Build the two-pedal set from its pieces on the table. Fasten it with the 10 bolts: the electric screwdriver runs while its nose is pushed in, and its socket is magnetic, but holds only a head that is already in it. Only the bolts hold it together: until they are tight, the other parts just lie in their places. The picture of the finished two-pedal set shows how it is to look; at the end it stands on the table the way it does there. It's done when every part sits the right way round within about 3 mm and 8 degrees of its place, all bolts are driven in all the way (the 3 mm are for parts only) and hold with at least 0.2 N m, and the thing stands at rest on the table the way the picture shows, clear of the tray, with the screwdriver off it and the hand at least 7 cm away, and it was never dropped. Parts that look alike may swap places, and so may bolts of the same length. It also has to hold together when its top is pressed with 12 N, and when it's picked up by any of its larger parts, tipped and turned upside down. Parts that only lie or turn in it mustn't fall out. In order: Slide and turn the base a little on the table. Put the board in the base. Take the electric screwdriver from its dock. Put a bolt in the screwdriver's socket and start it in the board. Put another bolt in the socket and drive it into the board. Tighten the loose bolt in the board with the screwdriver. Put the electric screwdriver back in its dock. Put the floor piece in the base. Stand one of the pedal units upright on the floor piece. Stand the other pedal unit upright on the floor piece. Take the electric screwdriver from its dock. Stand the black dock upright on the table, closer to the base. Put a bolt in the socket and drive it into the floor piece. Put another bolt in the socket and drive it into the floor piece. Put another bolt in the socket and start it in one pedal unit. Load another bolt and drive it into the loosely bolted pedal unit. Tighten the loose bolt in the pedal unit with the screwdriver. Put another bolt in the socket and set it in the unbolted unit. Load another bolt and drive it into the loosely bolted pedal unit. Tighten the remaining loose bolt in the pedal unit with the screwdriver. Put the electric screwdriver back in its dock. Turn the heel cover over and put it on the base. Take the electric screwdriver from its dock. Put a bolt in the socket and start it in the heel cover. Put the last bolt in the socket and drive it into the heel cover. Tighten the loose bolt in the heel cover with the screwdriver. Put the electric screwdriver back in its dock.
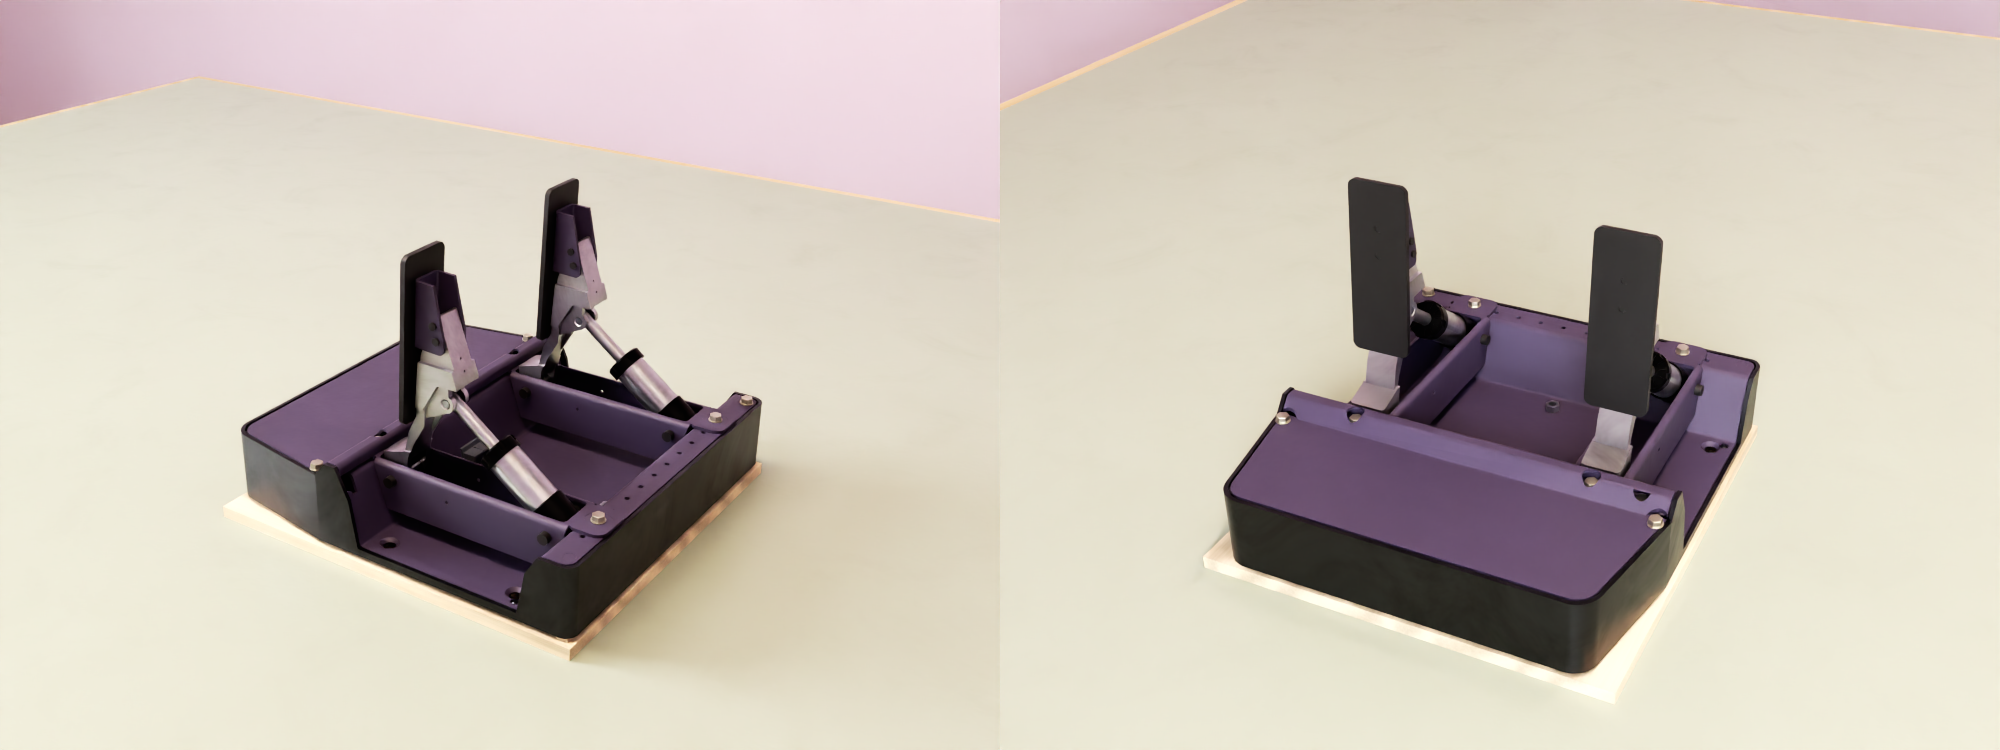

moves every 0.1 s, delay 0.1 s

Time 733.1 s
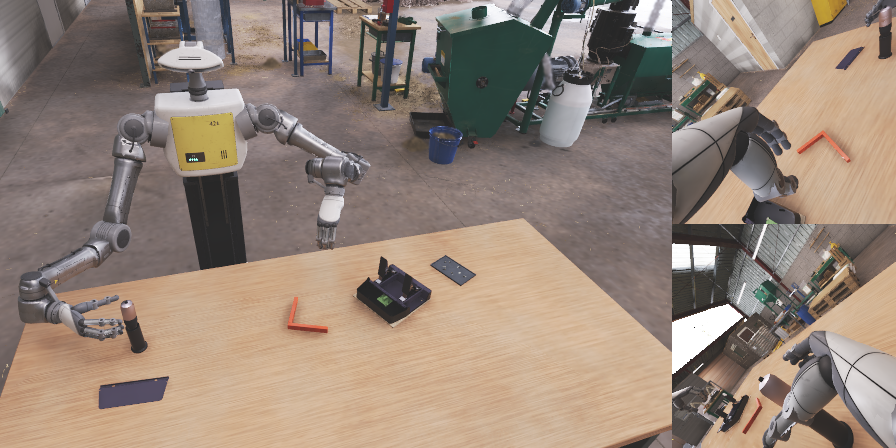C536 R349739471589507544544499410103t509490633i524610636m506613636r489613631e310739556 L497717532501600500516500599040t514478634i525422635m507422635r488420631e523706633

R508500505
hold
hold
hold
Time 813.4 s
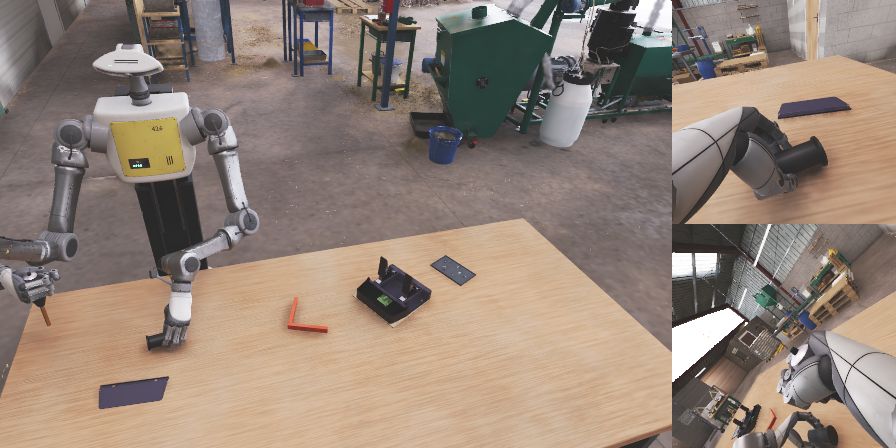C536 R323703468590506543543500410000t522561616i521538577m506537576r490533571e268743547 L376775477462590482457500590034t514476634i525425635m507425635r489426632e417746592

Rm499510487 Lt503465488
Lt503465488i497521494m499511497
Lt503465488
Lt503465488
Lt503465488m500511496
Lt503465488
Lt503465488
Lt503465488
Lt503465488
Rm500509487 Lt503465488
Lt503465488
Lt503465488
Lt503465488
Lt503465488
Lt503465488
Lt503465488
Lt503465488
Lt503465488
Lt502465488
Lt502465488
Rr500510485 Lt502465488
Rm501510487 Lt502465488
Lt502465488
Lt502465488
L500497502t502465488
L500495502t502465488
L500492501t502466488
Rm500509487 L500487501500500500500t502466488
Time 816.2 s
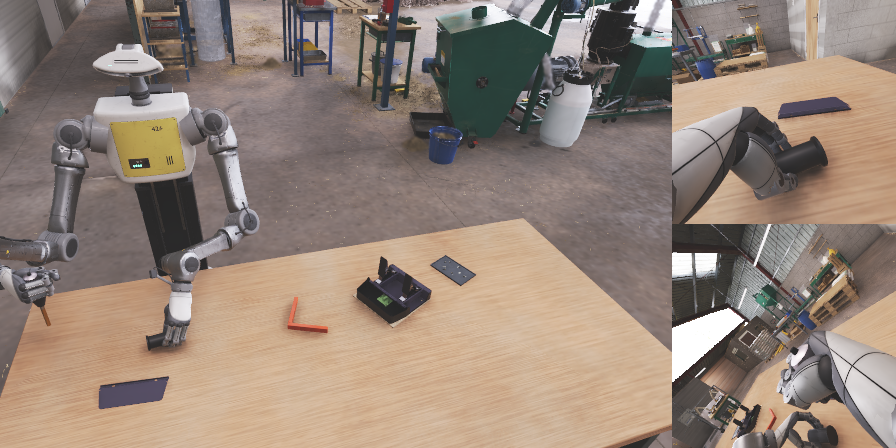C536 R323704467590506543543500410000t522561616i521538577m506537576r490533570e268743547 L376775477461591482457500590034t514475634i525425636m506425636r489426632e418746592

L499483502t502465488
L499483503t502466488i499518494m500512495e505494494
L501492503t500472490i499513496m500513496r500508498
L502499501t499490497m500509498r500503499
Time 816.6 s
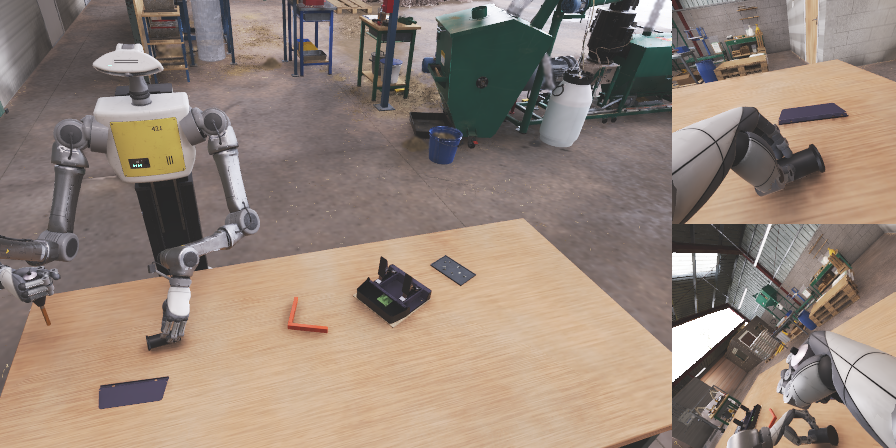C536 R323703468590506543543500410000t522561616i521538577m506537576r490533570e268743548 L376769478461590481457500591004t518455629i523442631m506429634r489428631e419744590

Lt498498501i500503500m500504500r500502500
L500499502500500500500t497503502i500500501m500501501
Rm499509487 L500499502t497508502i501497501m500499501r500499501
Lt497512503i501494501m500497501
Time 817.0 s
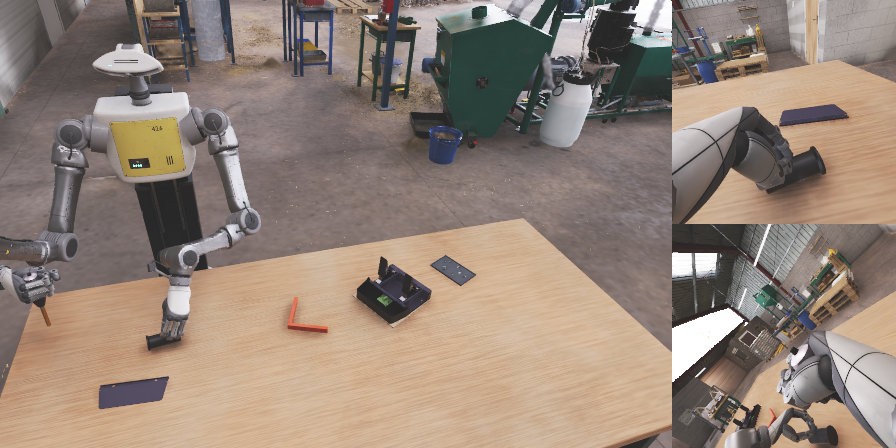C536 R323704468590506543544500410000t522561616i521538577m506537576r490533570e268743547 L376768477462590482457500590000t518453629i524440633m507434633r489431630e419744590

Lt497512503i501494501
Lt498507502
Lt499499500i500503500m500503500
Rr500510486 Lt500496499
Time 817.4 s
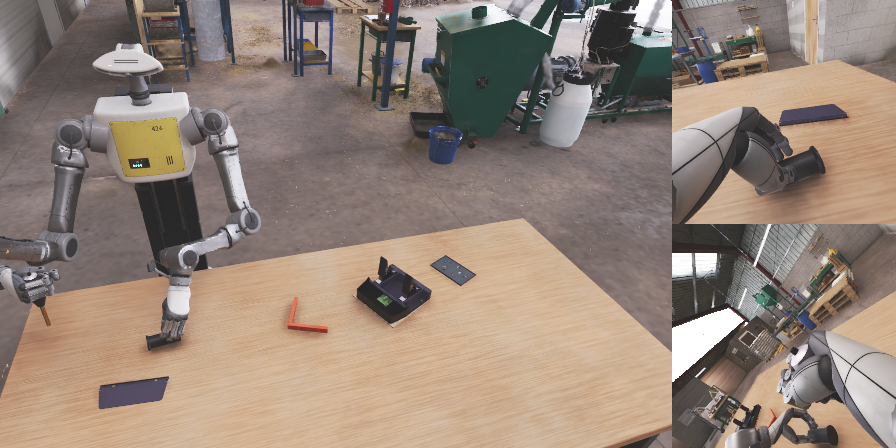C536 R323704468590506543543500410000t522561616i521538577m506537576r490533570e268743547 L376768477462590482457500590017t516466633i525434634m507432634r489431631e419744590

Lt500497500i500503500m500503500
Ri501509485 Lt499499500
Lt499500500
Rm500510487 Lt499500500
Lt499500500
Lt499500500
Lt499500500
Lt499500500
Lt499500500
Lt499500500
Lt499500500
Lt499500500
Lt499500500
Lt499500500
Lt499500500
Lt499500500
Ri500509485m501509486 Lt499500500
Lt499500500
Lt499500500
Lt499500500
Lt499500500
Rm500510487 Lt499500500
Lt499500500
Lt499500500
Lt499499500
Lt499499500
Lt499500500
Lt499500500
Lt499500500
Rm499510487 Lt499500500
Lt499500500
Lt499500500
Lt499500500
Lt499500500
hold
hold
hold
hold
Rm500509487
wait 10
Rm501510487
hold
hold
hold
hold
hold
Rm500509487
hold
hold
hold
hold
hold
Rm499510487
hold
hold
hold
hold
hold
hold
hold
Ri500509484m500509487
hold
hold
hold
hold
hold
hold
hold
hold
hold
Rr501511486
hold
Rm501510487 Lt499500500
Lt499504500i500495501m500498500r500496501
Lt497515501i500483502m500490500r500487501
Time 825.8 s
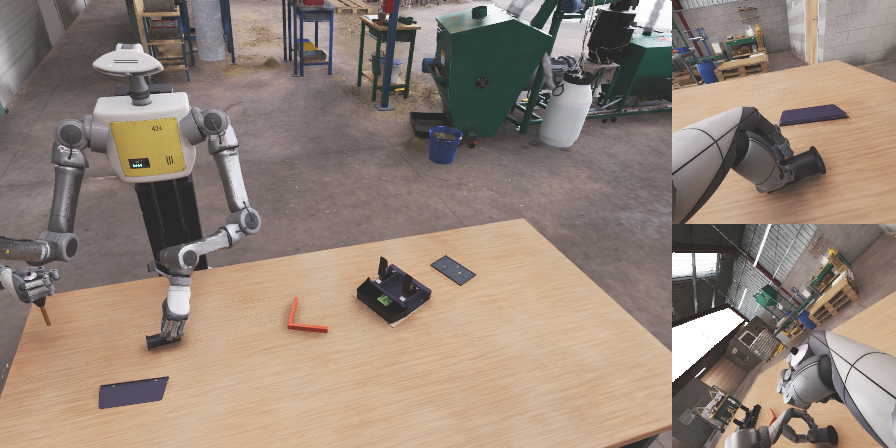C536 R323703468590506543543500410000t522561616i521538577m506537576r491533571e268743547 L376768477462590482457500590012t516463633i525438634m507433635r489431631e419744590

L500499501t496523501i500476501m499484500r500482500
Lt497521500i500478500m500481500r500485500
Rr500510486 Lt498512500m500486500r500490499
Rm500509486 Li500495500
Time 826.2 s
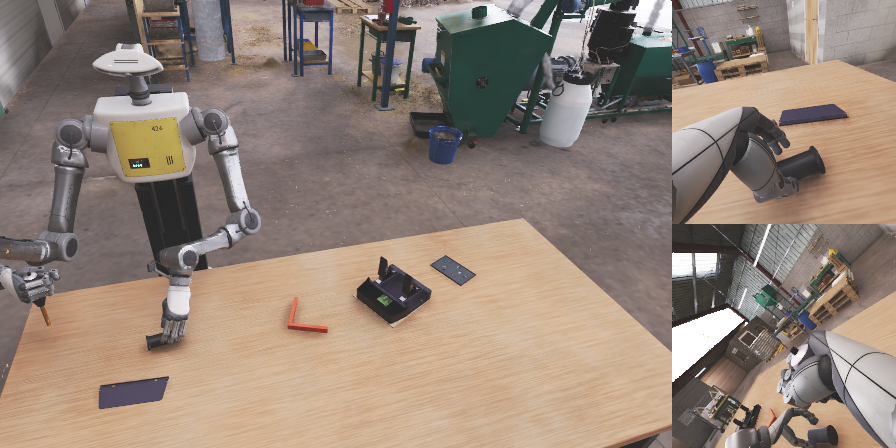C536 R323703468590506543543500410000t522561616i521538577m506537576r491533571e268743547 L376768477462590482457500590053t513484634i525414636m506417635r489413632e419744590

hold
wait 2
Rm499510487
L501498502
L501497502
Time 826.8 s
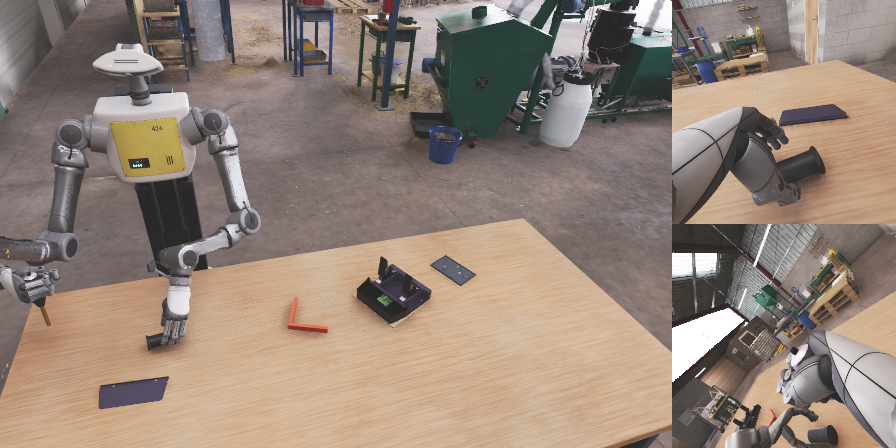C536 R323703468590506543543500410000t522561616i521538577m506537576r491533570e268743547 L376768477462590482457500590064t512489634i525409635m507409635r489408631e419744590

Ri501509485r500510486
L500497501
L500498501501500497500
L500499501503500493500
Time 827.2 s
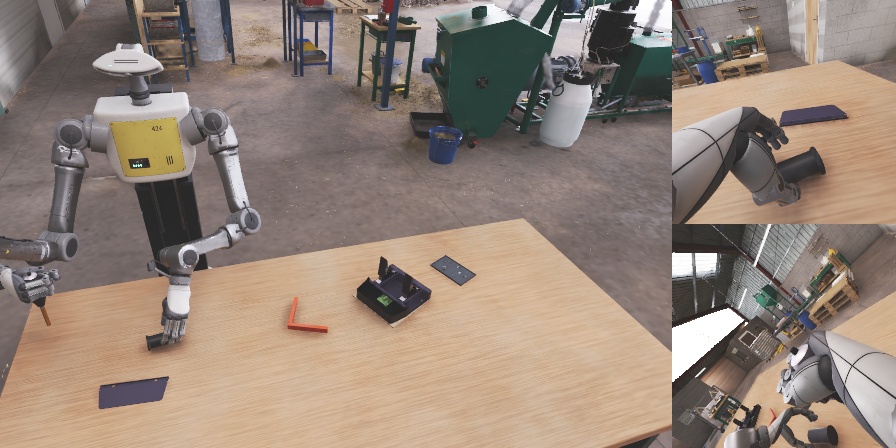C536 R323703468590506543543500410000t522561616i521538577m506537576r490533570e268743547 L376767477463591482457500590064t512489634i525409635m507409635r489408631e419743589

L500501501506500490500
Rr499510486 L500502501508500487500
Rm500510487 L500502501508500485500
L499503501508500485500e498484478
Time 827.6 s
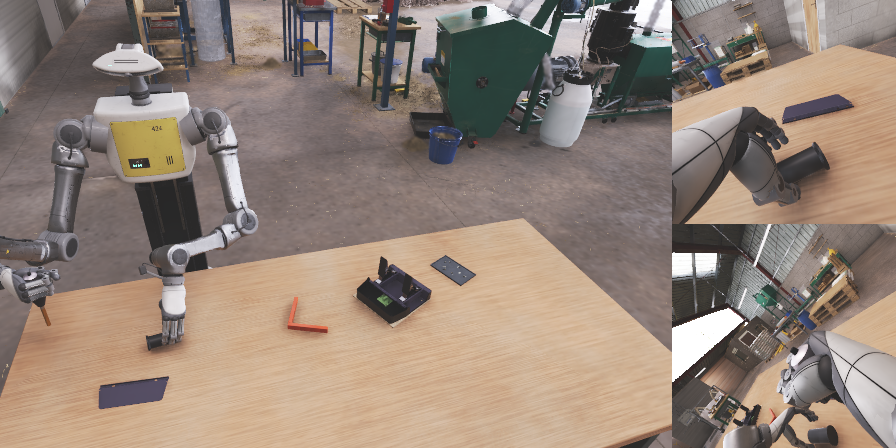C536 R323703468590506543543500410000t522561616i521538577m506537576r490533570e268743547 L377769478477597490457500590064t512489634i525409635m507409635r489408631e418741585

Ri500509485 L500505502506500488500e503484481
L502506502504500492500
L502509502503500496500e501493493
Rr500510486 L500510501
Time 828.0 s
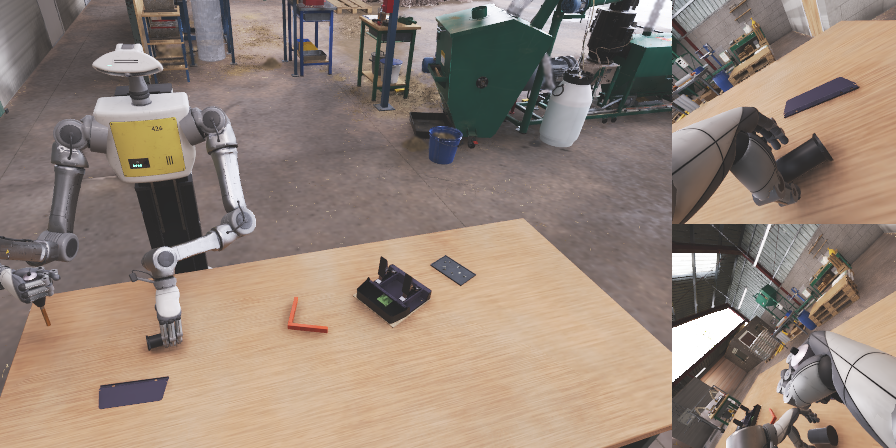C536 R323703468590506543543500410000t522561616i521538577m506537576r490533570e268743547 L377772478493600497457500590064t512489634i525409635m507409635r489408631e417736578

L500511501
L499511501
L500508501
L500505501
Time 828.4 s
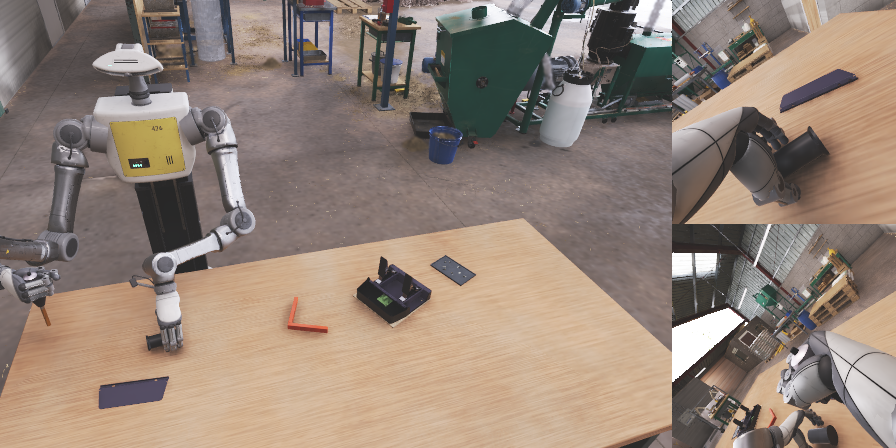C536 R323703468590506543543500410000t522561616i521538577m506537576r490533570e268743548 L377777478493600498457499590063t512489634i525409635m507409635r489408631e417736578

hold
Rr501511486
L501500502
hold
Rm501509487 L501500501
hold
L501500501500500500500m499500501
Lt501496500i500502500m499502501r500503500
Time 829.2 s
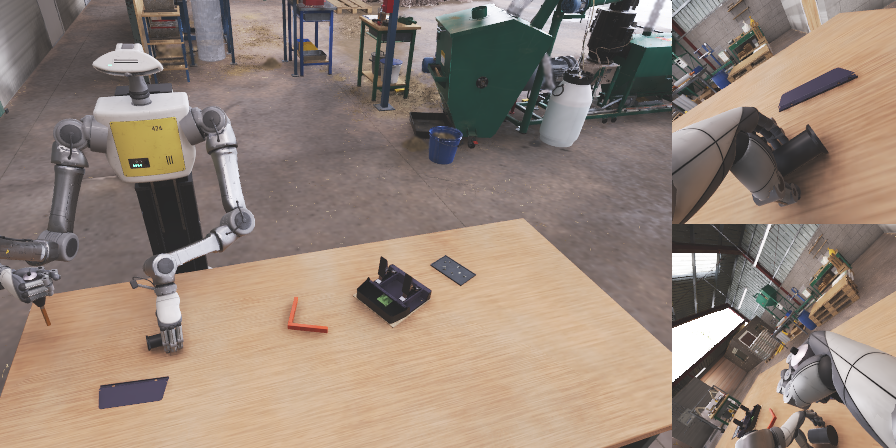C536 R323703468590506543543500410000t522561616i521538577m506537576r491533571e268743548 L377777478493600497457500590063t512489634i525409635m507410635r489408631e417736578

Lt501494500i500505500m500505500r500505500
Rm500509487 Lm500505500r500505500
Rr500510486 Lt500499500i500501500m500501500r500504500
L500500502t500491499i500505500m500503500
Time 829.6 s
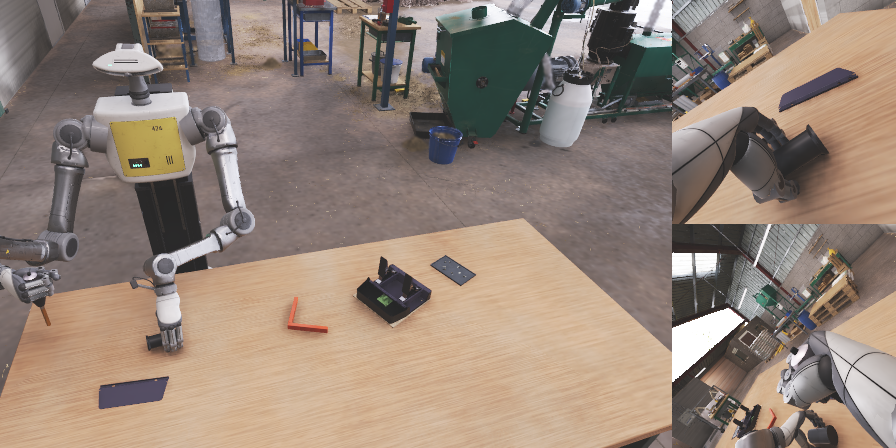C536 R323703468590506543543500410000t522561616i521538577m506537576r491533571e268743548 L377777478494600497457500590054t513484634i525414635m507413635r489413631e417736578

Lt501483497i500509499m500505499
Lt501481497i499511499m500507499
Lt499508501i500497500m500501501
Rm499510487r499510486 Lt498512502
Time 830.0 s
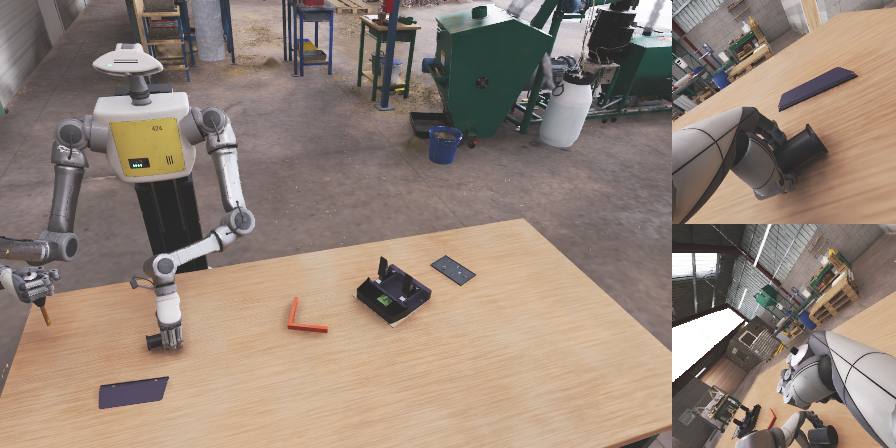C536 R323703468590506543543500410000t522561616i521538577m506537576r491533570e268743548 L377778478494600497457500590037t515473633i524423635m507417634r489415631e417736578

Lt498513501
Lt499504500
Lm500496501
Lt501495500i500502500m500501501r500502500
Lt501494500i500505500m500502501r500505500
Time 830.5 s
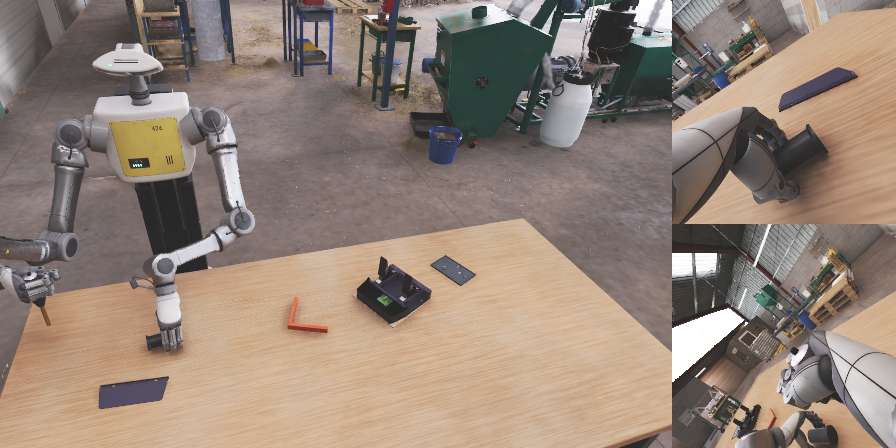C536 R323703468590506543543500410000t522561616i521538577m506537576r490533570e268743548 L377777478494600497457500590052t513484634i525415635m507418635r489415631e416736578

hold
Lt500494500m500502500
Rr500511486 Lt501486498i500507499m500505499
Rm500509486 Lt501482496i499510498m500507498
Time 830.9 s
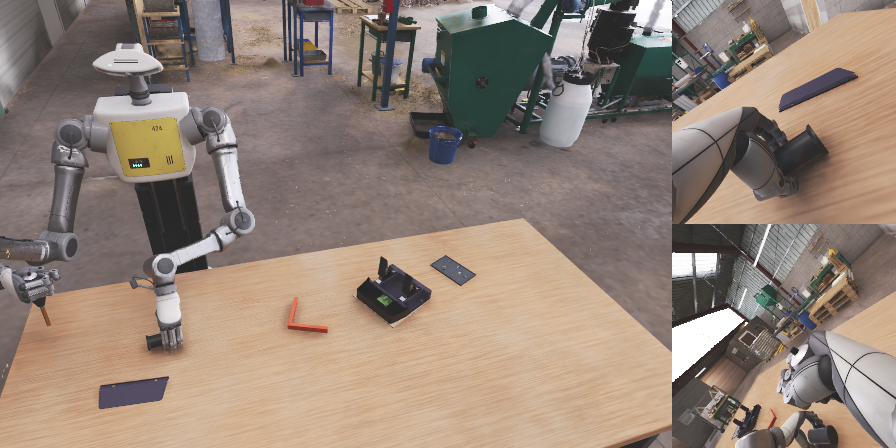C536 R323703468590506543543500410000t522561616i521538577m506537576r490533570e268743547 L377777478494600497457500590043t514478634i525420635m507419635r489420631e416736578

Lt501482495i499510498m500508498r499506500
Lt501481495i499508498m500506499
Lt501480494i499510498r500505500
Lt502472490i499514496m499506499r500504499
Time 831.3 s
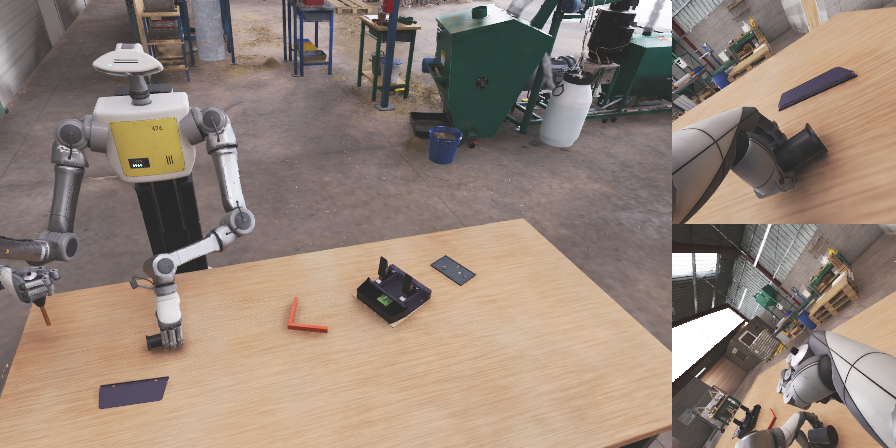C536 R323703468590506543543500410000t522561616i521538577m506537576r490533570e268743548 L377778478494600497457500590030t515471633i524426634m507425634r488424631e416736578

Rr501511486 Lt502471490i499514496r500504499
Lt503469488i499517495m500509498r500504499
Rm501510487 Lt503469488
Lt503469488
Lt503469488
Lt503469488
Lt503469488
Rr500510486 Lt503469488r500504499
Rm500510487 Lt502469488
Lt502469488
Lt502469488
Lt502469488
Rr499510486 Lt502469488
Rm499510487 Lt502469488
Lt502469488
Lt502469488
Lt502469488
Lt502469488
Lt502469488
Lt502469488
Rr500511486 Lt502469488
Lt502469488
Rm500509487 Lt502469488m499508499
Lt502469488
Lt502469488
Lt502468488
Lt502468488
Lt502468488
Lt502468488
Rr501511486 Lt502468488
Rm501510487 Lt502468488
Lt502468488
Ri501509485 Lt502468488
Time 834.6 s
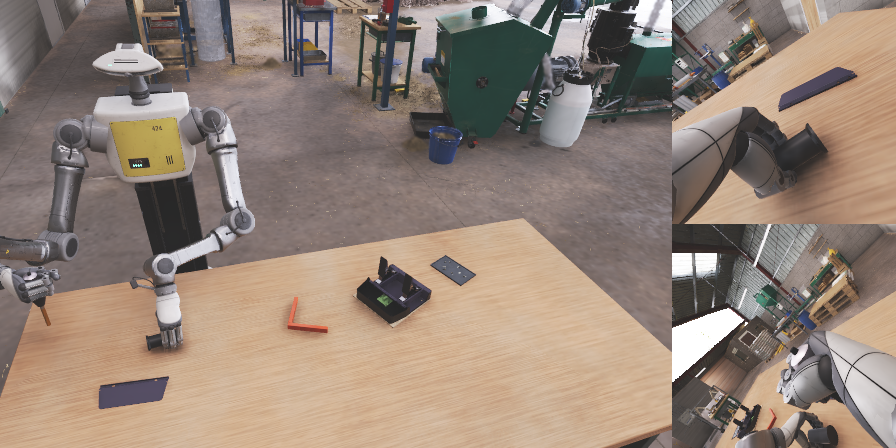C536 R323703468590506543543500410000t522561616i521538577m506537576r490533570e268743547 L377778478494600497458500591028t515471633i525427634m506426634r488425631e416736578

Lt502468488
Lt502468488
Rr500511486 Lt502468488
Rm500509487 Lt502468488
Lt501468488
Lt501468488
Rr499510486 Lt501468488
Rm499509487 Lt501468488
Lt501468488
Lt501468488
Ri500509485 Lt501468488
Lt501468488
Lt501468488
Lt501468488
Lt501468488
Lt501468488
Lt501468488
Lt501468488
Rm500510487 Lt501468488
Rr500511486 Lt501468488
Lt501468488
Lt501468488
Lt501468488
Lt501468488
Lt501468488
Lt501468488
Lt500469488
Rm501509486 Lt500469488
Lt500468488
Lt500468488
Lt500468488
Lt500468488
Lt500468488
Rm500510487 Lt500468488m500507499
Lt500468488
Lt500468488
Lt500469488
Lt500469488
Lt500469488
Rr501511486 Lt500468488
Lt500468488r501505499
Lt500468488
Rm499510487 Lt500469488
Rr500511486 Lt500468488
Lt500468488
Lt500468488
Lt500468488
Lt500468488
Lt500468488
L501497501t500468488
Rr499510486 L501496501t500468488
Rm500509487 L501494501t500469488i498517495
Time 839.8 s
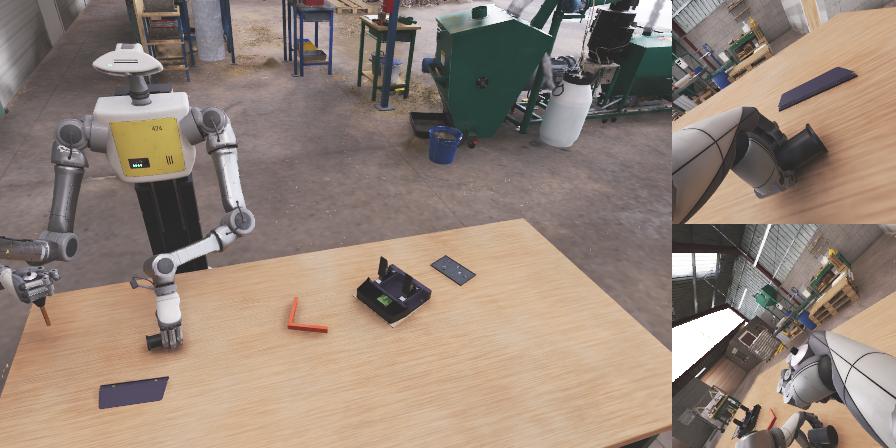C536 R323704468590506543543500410000t522561616i521538577m506537576r491533570e268743547 L377778478494600497457500590029t515471633i525427634m507426634r489425631e417736578

L501492501t500469488
L501491501t500469488
L501490501t500469488
Lt500468488
